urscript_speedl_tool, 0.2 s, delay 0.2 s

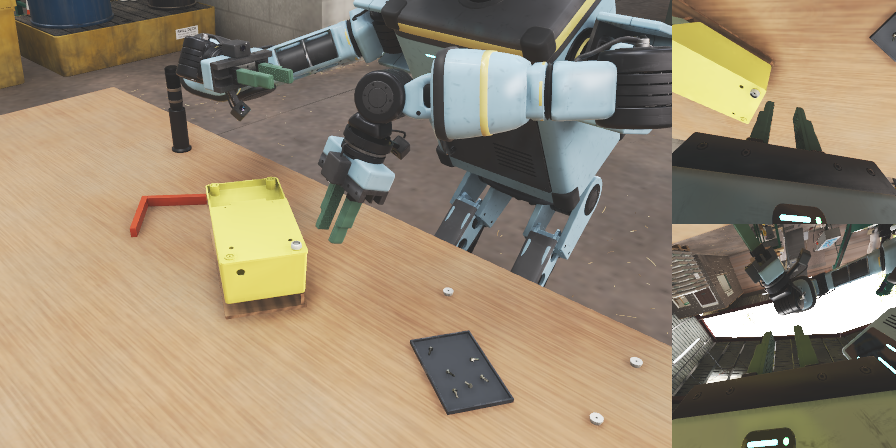R -91 318 982, 70 -8 -71, 71 0 70, 28. L -6 489 821, -36 93 -9, 51 11 -86, 28. Base. Camera 656, 0 51 86, 100 0 0

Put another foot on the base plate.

speedl(in_tool([0.000, 0.000, 0.000, 0.00, 0.00, 0.00]), a=5) # right
rq_move(190) # right
speedl(in_tool([0.051, 0.221, -0.045, -0.10, 0.14, -0.99]), a=5) # left
rq_move(190) # left
set_base([0.000, 0.000, 0.00])
